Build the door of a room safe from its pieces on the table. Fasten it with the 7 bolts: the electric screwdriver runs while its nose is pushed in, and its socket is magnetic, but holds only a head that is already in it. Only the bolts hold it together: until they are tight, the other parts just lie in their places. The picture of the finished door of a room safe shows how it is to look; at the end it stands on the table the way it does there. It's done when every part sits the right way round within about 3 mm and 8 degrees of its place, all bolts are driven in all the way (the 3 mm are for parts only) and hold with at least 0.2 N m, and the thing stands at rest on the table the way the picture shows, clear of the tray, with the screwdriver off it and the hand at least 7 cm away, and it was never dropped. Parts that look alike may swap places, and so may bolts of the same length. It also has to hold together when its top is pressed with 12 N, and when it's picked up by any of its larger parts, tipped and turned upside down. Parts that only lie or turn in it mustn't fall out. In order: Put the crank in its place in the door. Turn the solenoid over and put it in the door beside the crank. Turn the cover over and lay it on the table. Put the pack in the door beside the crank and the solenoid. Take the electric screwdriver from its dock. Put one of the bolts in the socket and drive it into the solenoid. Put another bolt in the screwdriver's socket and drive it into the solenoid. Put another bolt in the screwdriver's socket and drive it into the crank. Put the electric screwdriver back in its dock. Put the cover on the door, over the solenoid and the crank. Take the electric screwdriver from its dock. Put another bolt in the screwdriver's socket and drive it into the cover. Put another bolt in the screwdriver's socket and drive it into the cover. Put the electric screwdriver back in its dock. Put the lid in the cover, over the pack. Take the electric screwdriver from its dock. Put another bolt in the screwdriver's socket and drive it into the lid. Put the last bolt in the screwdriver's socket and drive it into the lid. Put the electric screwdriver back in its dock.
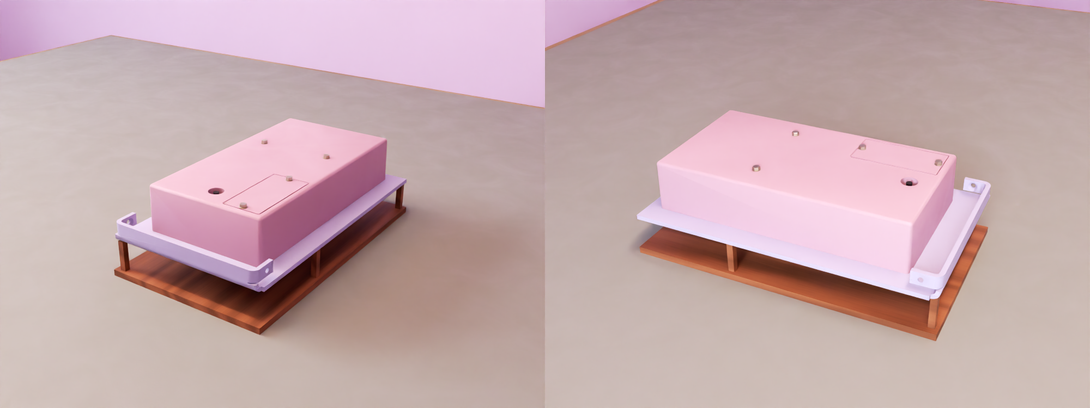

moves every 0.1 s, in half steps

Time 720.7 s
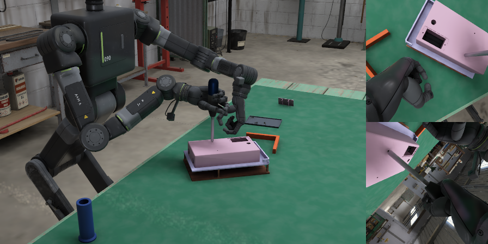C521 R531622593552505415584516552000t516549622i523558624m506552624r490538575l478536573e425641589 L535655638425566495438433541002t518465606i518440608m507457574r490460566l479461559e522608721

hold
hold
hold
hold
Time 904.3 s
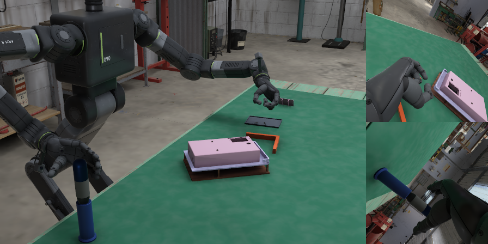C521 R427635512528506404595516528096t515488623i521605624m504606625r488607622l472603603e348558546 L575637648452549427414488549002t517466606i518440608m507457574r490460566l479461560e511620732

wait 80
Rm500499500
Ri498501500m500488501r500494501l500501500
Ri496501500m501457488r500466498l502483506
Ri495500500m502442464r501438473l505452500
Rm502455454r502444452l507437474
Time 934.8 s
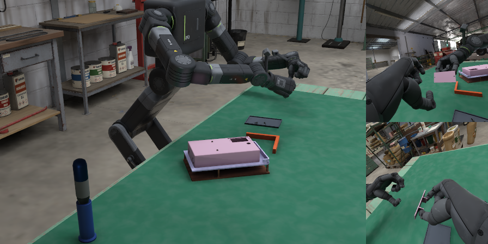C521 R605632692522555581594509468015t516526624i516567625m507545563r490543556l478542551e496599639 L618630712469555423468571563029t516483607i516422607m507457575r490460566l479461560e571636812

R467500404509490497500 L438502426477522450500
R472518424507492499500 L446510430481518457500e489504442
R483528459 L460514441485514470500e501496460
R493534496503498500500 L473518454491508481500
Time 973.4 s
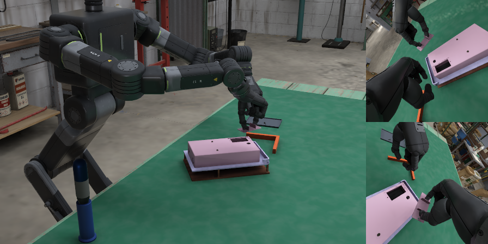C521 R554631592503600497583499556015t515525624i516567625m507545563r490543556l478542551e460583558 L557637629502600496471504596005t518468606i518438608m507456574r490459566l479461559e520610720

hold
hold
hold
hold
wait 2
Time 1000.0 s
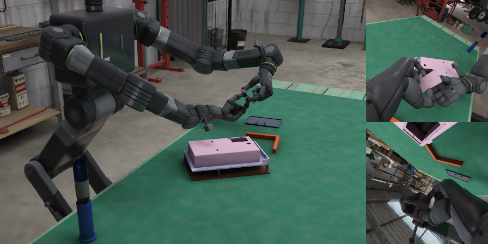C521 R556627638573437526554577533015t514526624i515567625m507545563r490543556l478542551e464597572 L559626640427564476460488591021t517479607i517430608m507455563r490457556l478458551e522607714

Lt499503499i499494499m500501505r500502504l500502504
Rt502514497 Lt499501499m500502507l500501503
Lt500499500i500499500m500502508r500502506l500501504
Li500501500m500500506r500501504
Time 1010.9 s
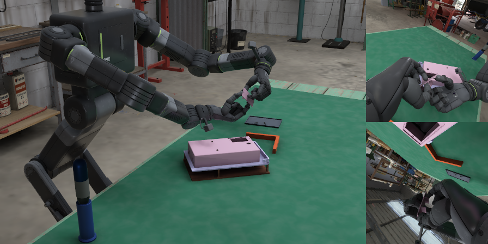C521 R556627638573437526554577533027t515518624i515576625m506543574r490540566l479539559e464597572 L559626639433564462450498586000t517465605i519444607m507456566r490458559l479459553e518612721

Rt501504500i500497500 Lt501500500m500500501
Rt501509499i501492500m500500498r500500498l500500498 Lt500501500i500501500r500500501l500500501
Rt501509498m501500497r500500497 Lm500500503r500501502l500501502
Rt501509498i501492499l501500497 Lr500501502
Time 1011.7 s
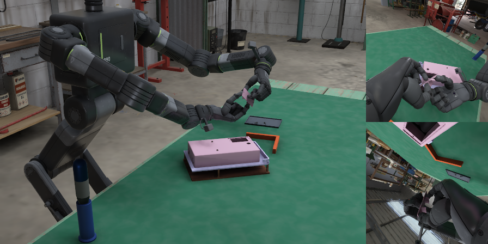C521 R556627638573437526554577533025t514518624i515574625m506543568r490540561l479540555e464597572 L559626639433564462450498586001t517466606i519443608m506456570r490459563l478461556e518612721

Ri501499500r500501499 Lr500500501
Rt501502500m500500501r500501501l500500501 Lr500500501
Ri501499500m500500502 Lm500500501
Rt501501500m500500503r500500502l500499502 Ll501500501
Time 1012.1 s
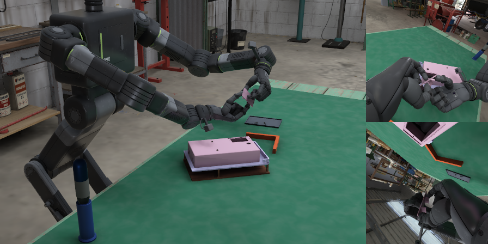C521 R556627638573437526554577533026t514518625i515575625m506544569r490541561l479540555e464597572 L559626639433564462450498586001t517466606i519443608m506456572r490459564l478460557e518612721

Ri500499500r500500502l500500502
Ri500499500m500500502 Lt500501500
Lr500500501
Ri501500500m500500501r500500501 Lm500500501
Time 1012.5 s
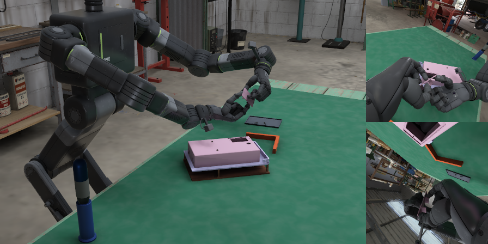C521 R556627638573437526554577533026t514518625i515575625m506544571r490541563l479540557e464597572 L558626639433564462450498586002t517466606i519443608m506456572r490459564l479460558e518612721

Rm500500501l500499501
hold
hold
Rm500500501
Rr500500501
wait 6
Rt501500500
hold
hold
Rt501501500i500499500
hold
Rt501502500
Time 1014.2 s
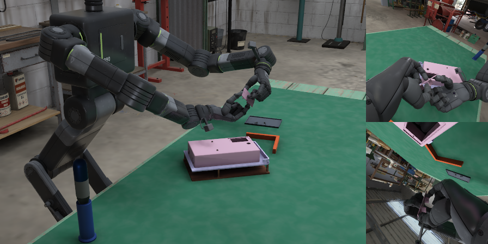C521 R556627638573437526554577533026t514518625i515575625m506544573r490541565l479539558e464597572 L558626639433564462450498586002t517467606i519443608m506456573r490459565l479460558e518612721

Rt501503500i500497500
Rt502508499i501493499m500500499r500500499l500501499
Rt502513498i501488498m500500497r500500497l501501498
Rt502515497i502486497l501501497
Rm500500497r500500497
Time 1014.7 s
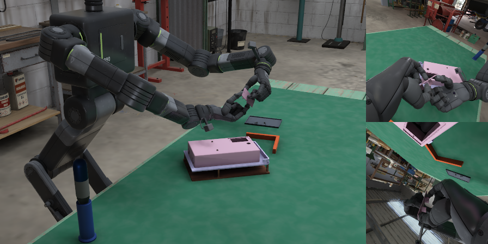C521 R556627638573437526554577533025t514519625i515574625m506544570r490541562l479540556e464597572 L558626639433564462450498586002t517467606i518442608m506456573r490459565l479460558e518612721

Rm500500497r500500497l500500498
Rm500500497l500500498
Rm500500497r499500497l500500498
Rm500500497l500501498
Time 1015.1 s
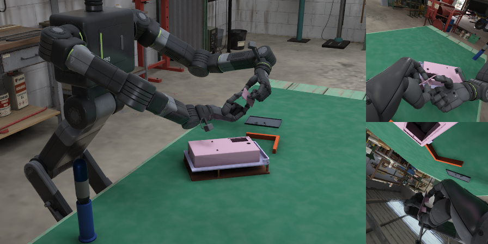C521 R556627638573437526554577533025t514519624i515574625m506544567r490541559l479540554e464597572 L558626639433564462450498586002t517467606i518442609m506456573r490459565l479460558e518612721

Rm500500497r500501497l500501498
Rm500500497r500501498
Rm500501498l500501499
Rr500501499l500501499
hold
Rr500501499
hold
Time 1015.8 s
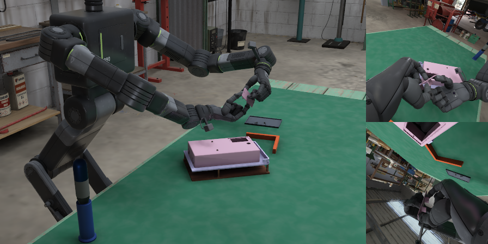C521 R556627638573437526554577533025t514519624i515574625m506545563r490542556l478542551e464597572 L558626639433564462450498586002t517467606i518442609m506456573r490459565l479460558e518612721

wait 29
R500498500
hold
R501500501
R500500503
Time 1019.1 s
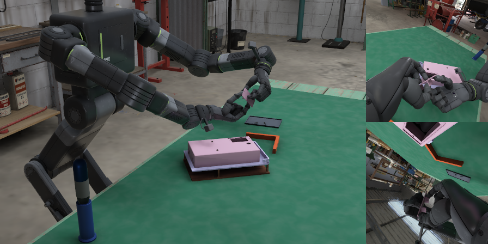C521 R556628638573437526554577533026t514518625i515573625m506545563r490543556l478542551e464598572 L559626639433564462450498586002t517467606i518442609m506456573r490459565l479460558e518612721

R500502503
R499502501
R499502501
R499502501
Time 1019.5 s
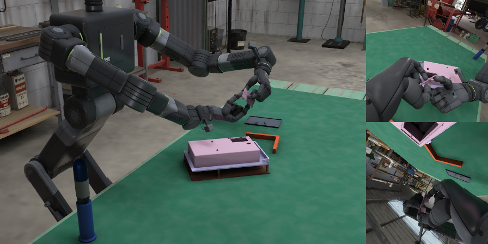C521 R556628638573437526555577533026t515518625i515572625m506545563r490543556l478542551e464598573 L558627640433564463450498586002t516467606i518442609m506456573r490459565l479460558e518612721

hold
hold
R500500500
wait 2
Ri501489498
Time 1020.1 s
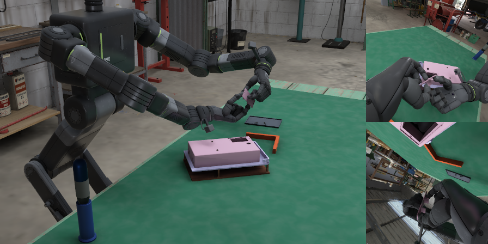C521 R556629639573437526555577534026t515517625i515572624m506545563r490543556l478542551e464599573 L559627640433564463450498586002t516467606i518442609m506456573r490459565l479460558e518612721

hold
hold
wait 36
Lt502498499i500503498
Lt502496499i501504497m500500497r500500497l500500498
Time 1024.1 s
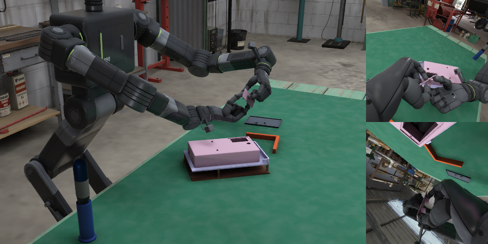C521 R556629639573437526555577534026t515517625i515571624m506545563r490543556l478542551e464599573 L559627640433564463450498586002t516466606i518443608m506456573r490459565l479460558e518612721

hold
Li501505498m500500497l500500498
Lm500500497r500500497l500500498
Lm500500497l500500498
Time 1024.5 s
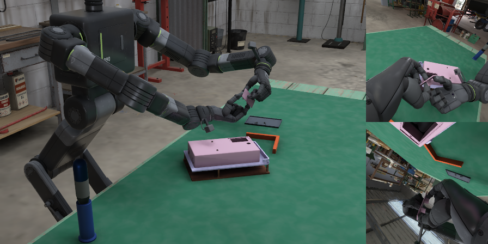C521 R556629639573437526555577534026t515517625i515571624m506545563r490543556l478542551e464599573 L559627640433564462450498586000t516465605i519444608m507456569r490459562l479460556e518612721

Lr500499498l500499498
hold
Lr500499499
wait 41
L496496498
hold
L497496497
L499498496
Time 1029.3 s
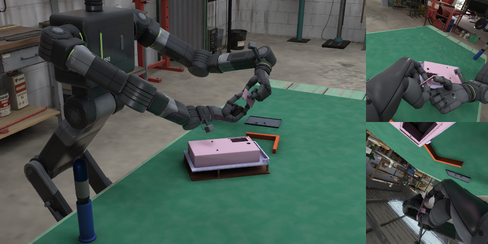C521 R556629639573437526555577534026t515517625i515571624m506545563r490543556l478542551e464599573 L559627639433564462450498586000t516464605i519444608m507456567r490458559l479459554e518612721

hold
L496498496t502497499i501504498
hold
R497498500
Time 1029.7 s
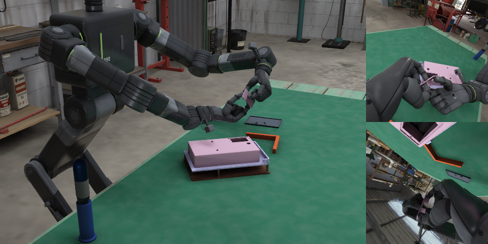C521 R556629639573437526555577533026t515517625i515571624m506545563r490543556l478542551e464599573 L559627639433564462450498586000t516464605i519446607m507456567r490458559l479459554e518612720

L497496497t501497499i500504498m500499499
Lt502496499r500500499l500500499
Lt502495498i501505498m500499498r500499498l500499498
L496496498i501505498m500500498
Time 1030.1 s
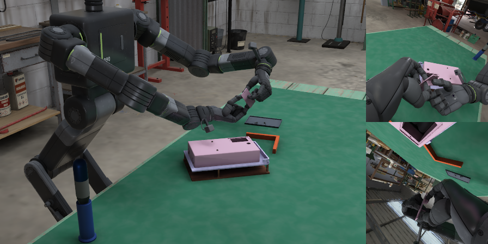C521 R556629639573437526554577533016t515525624i515567624m506545563r490543556l478542551e464599573 L559627639433564462450498586000t517462605i519447607m507455565r490458558l478459553e518612720

Rt501512497i501490498 Li501505498m500500497r500499498l500499498
Rt502512498 Lt500496499
Li501505498
Rt502512498i502490498
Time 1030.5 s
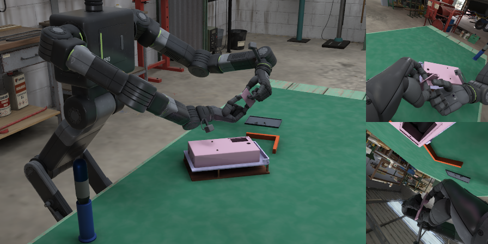C521 R556629639573437526554577533016t514525624i515567624m506545563r490543556l478542551e464599573 L559627639433564462450498586000t517461605i520447607m507456563r490457557l478458551e518612720

Lt501496498i501506497m500499500r499500499
hold
hold
Rt503512497
hold
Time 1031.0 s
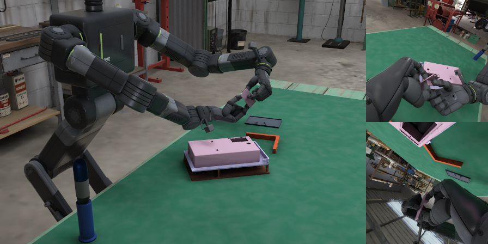C521 R556629639573437526554577533016t514525624i515567625m506545563r490543556l478542551e464599573 L559627639433564462450498586000t517461605i520447607m507455563r489457556l478458551e518612720

Lr500499500
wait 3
Lt500496498
hold
hold
Rt503512497
hold
hold
Rt504512497
hold
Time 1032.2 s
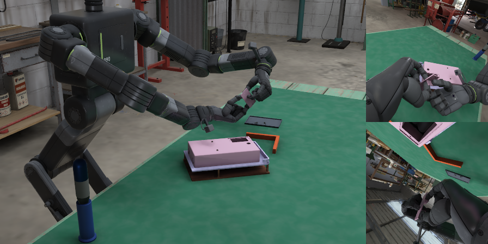C521 R556629639573437526554577533016t514525624i516567625m506545563r490543556l478542551e464599573 L559627639433564462450498586000t517461605i520447607m507455563r490457556l478458551e518612720

hold
hold
Rt503512498
hold
hold
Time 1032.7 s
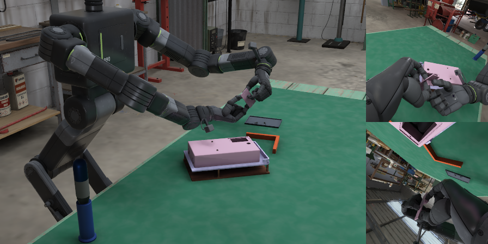C521 R556629639573437526554577533016t515525624i516567625m506545563r490543556l478542551e464599573 L559627639433564462449498586000t517461605i520447607m507455563r490457556l478458551e518612720

Rt504512497
hold
hold
hold
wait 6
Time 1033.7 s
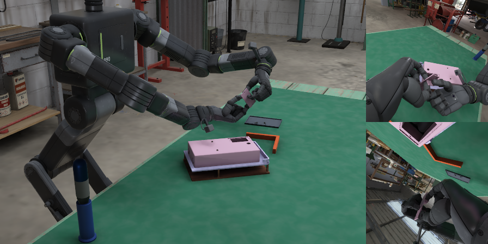C521 R556629639573437526554577533016t515525624i516567625m506545563r490543556l478542551e464599573 L559627639433564462449498586000t517461605i520447607m507455563r490457556l478458551e518612720

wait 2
Lt500498499i500504498
Lt500499500i500501500
Lt500501500i500499500
Lt500502500i500498500
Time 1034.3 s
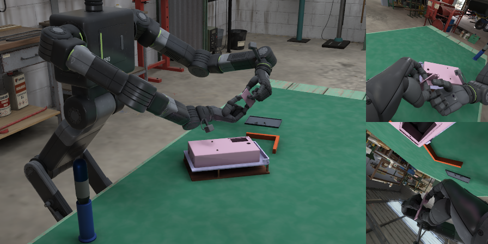C521 R556629639573437526554577533016t516525624i516567625m506545563r490543556l478542551e464599573 L559627639433564462450498586000t517461606i519446608m507455563r490457556l478458551e518612720

Lt500503500i500498500
Rt502511498i501489497 Lt500503500i500498499
Rt501511498 Lt500506501i499493499m500501504r500501502l500501501
Lt501505501i499493500m500500506r500502506l501502505
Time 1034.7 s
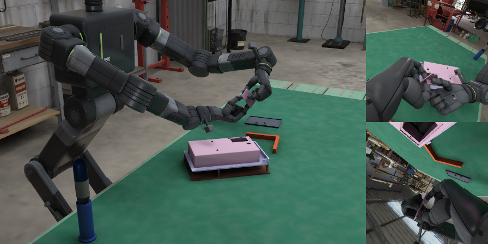C521 R556629639573437526554577533016t517525624i515567625m506545563r490543556l478542551e464599573 L559627639433564463450498586001t517465606i519443607m507455564r490457556l478458551e518612720

Lm500500506r500501504l500501504
Lt501500500i499499501m500499505r500502506l501502504
Lm500500504r500501505l501502503
Rt500511497 Lm499502507r500502503
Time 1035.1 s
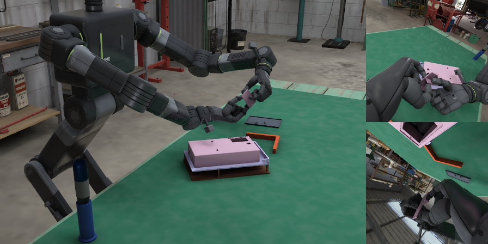C521 R556629639573437526554577533016t517525624i515567624m506545563r490543556l478542551e464599573 L559627639433564462450498586006t518468606i518438608m507455570r490460564l479461557e518612720

Lm499502507r500500502l500500502
Lm499501507r500500501
Rt499511497
Rt499511498 L496498498m500499504l500500501
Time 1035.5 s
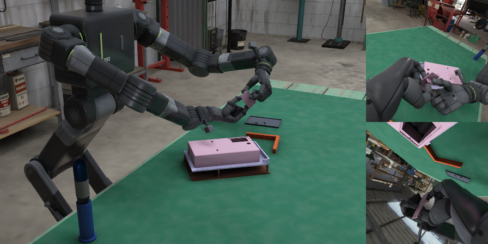C521 R556629639573437526554577533016t517525624i515567624m506545563r490543556l478542551e464599573 L559626639434565462449498586005t518467606i518438608m506458575r490460566l479461559e518612720

L496496498
L499496501
L501494501
L504492504
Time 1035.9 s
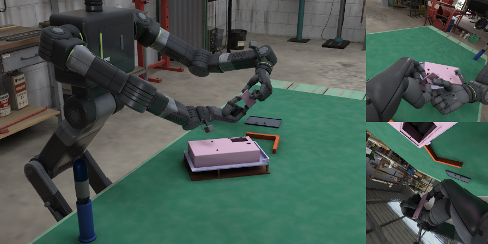C521 R556629639573437526554577533016t516525624i515567624m506545563r490543556l478542551e464599573 L560626639433564462449498586005t518467606i518438608m506457577r490460566l479461559e519612720

L507488504
L511484509
Ri502489497 L514480509m500500498
L514478512
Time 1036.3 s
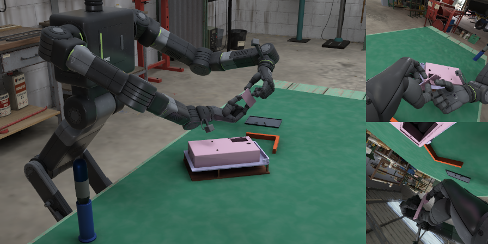C521 R556629639573437526554577533016t516525624i515567624m506545563r490543556l478542551e464598573 L562624641433564462449498586005t518467606i518438608m506457578r490460566l479461559e520610719

L513480510
L514480512m500500498
L511484509
L507488507
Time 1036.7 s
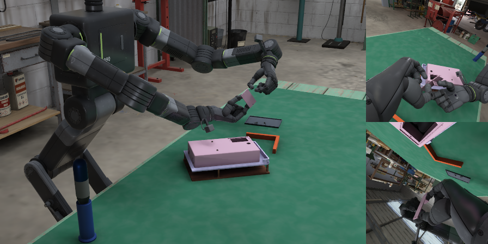C521 R556629639573437526554577533016t516525624i515567624m506545563r490543556l478542551e464598573 L565620643433564462450498586005t518467606i518438608m506457575r490460566l479461559e522607719

L504490504
hold
hold
Rt500512497
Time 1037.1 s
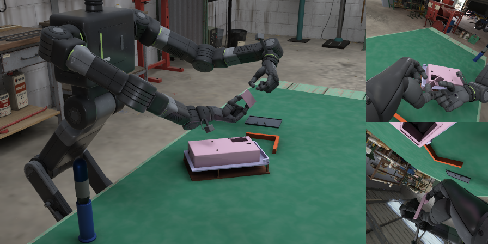C521 R556629639573437526554577533016t516525624i515567624m506545563r490543556l478542551e464599573 L566619644433564462450498586005t518467606i518438608m506457574r490460566l479461559e522606719

hold
hold
hold
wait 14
Rt500511498
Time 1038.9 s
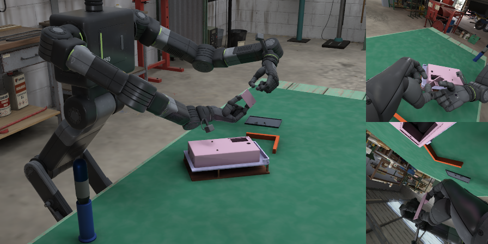C521 R556629639573437526554577533016t515525624i515567624m506545563r490543556l478542551e464599573 L566619644433564462450498586005t518467606i518438608m506457574r490460566l479461559e522606719

hold
hold
hold
hold
hold
hold
hold
hold
Rt501512497
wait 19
Rt502511497
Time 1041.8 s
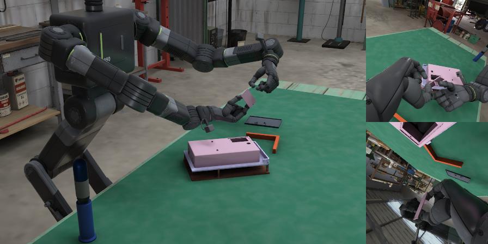C521 R556629639573437526554577533016t515525624i515567624m506545563r490543556l478542551e464599573 L566619644433564462450498586005t518467606i518438608m506457574r490460566l479461559e522606719

hold
hold
hold
Rt500511498
hold
